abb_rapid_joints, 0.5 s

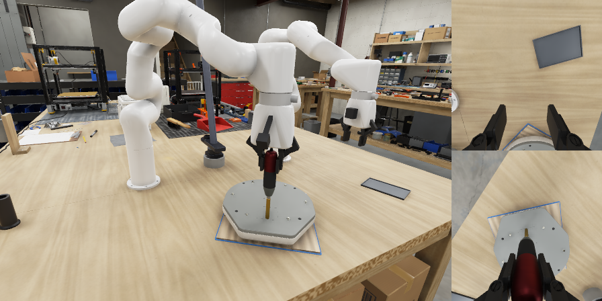R joints 54 11 -25 107 5 62 77, 508 -58 216, 1 0 -100, -75 -66 -1, 33. L joints 156 23 -172 146 4 57 72, 391 419 191, 0 1 -100, 100 0 0, 60. Camera 978 -419 456, -84 41 -34, 43 90 2
T_ROB_R: MoveAbsJ [54.4,11.1,-24.9,106.6,5.0,62.5,76.7], vmax, fine, tool0;
T_ROB_R: g_MoveTo 33.1;
T_ROB_L: MoveAbsJ [156.2,22.9,-171.5,145.5,3.7,56.9,72.3], vmax, fine, tool0;
T_ROB_L: g_MoveTo 60.4;

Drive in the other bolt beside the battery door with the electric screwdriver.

T_ROB_R: MoveAbsJ [54.4,11.5,-24.9,107.0,4.9,62.5,76.8], vmax, fine, tool0;
T_ROB_R: g_MoveTo 0.1;
T_ROB_L: MoveAbsJ [156.2,22.8,-171.6,145.5,3.7,57.0,72.2], vmax, fine, tool0;
